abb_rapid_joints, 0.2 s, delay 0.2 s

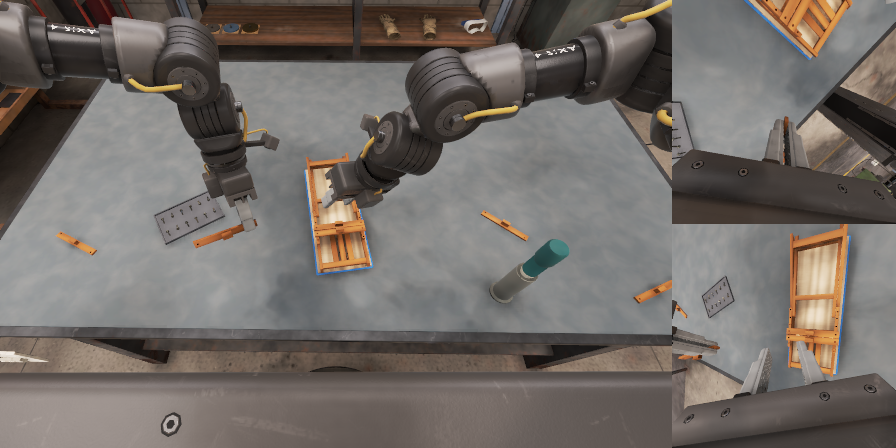R joints 95 19 -105 116 -51 -17 -18, 476 -4 167, 21 44 -88, 39 -86 -34, 36. L joints 98 25 -112 103 -70 25 -74, 435 166 150, -36 -10 -93, -81 -46 37, 4. Torso joints 730. Base. Head 0 58. Camera 119 -1 651, 53 0 -85, 0 -100 0
T_ROB_R: MoveAbsJ [94.7,18.8,-105.2,116.4,-50.6,-16.5,-18.0], vmax, fine, tool0;
T_ROB_R: g_MoveTo 35.8;
T_ROB_L: MoveAbsJ [98.2,25.0,-111.6,103.1,-69.6,25.3,-74.0], vmax, fine, tool0;
T_ROB_L: g_MoveTo 4.4;
Set_torso [730.0];
Set_base [0.0,0.0,0.0];
Set_head [-0.1,58.0];

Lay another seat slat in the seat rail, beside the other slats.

T_ROB_R: MoveAbsJ [88.5,29.9,-99.7,129.6,-33.3,-31.2,-39.7], vmax, fine, tool0;
T_ROB_L: MoveAbsJ [101.0,6.7,-119.5,73.9,-71.3,52.3,-68.9], vmax, fine, tool0;
T_ROB_L: g_MoveTo 0.0;
Set_torso [727.4];
